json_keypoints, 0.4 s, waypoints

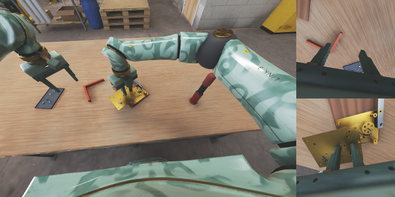R 486 71 105, -1 0 -100, 61 -79 -1, 25. L 489 322 182, 0 0 -100, -71 70 0, 70. Base. Camera 175 -6 507, 54 -5 -84, -9 -100 0
{"right": {"points": [487.0, 70.5, 224.5, 472.1, 88.5, 104.7, 499.8, 52.7, 104.4]}, "left": {"points": [489.4, 321.8, 301.9, 457.2, 353.5, 182.0, 521.5, 290.1, 181.9]}, "base": [0.0, 0.0, 0.000]}

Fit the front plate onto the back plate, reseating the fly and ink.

{"right": {"points": [534.9, 27.7, 224.0, 527.8, 36.0, 104.1, 540.0, 20.1, 103.9]}, "left": {"points": [489.3, 321.5, 302.0, 457.1, 353.4, 182.1, 521.3, 289.9, 182.0]}, "base": [0.3, 0.0, 0.000]}
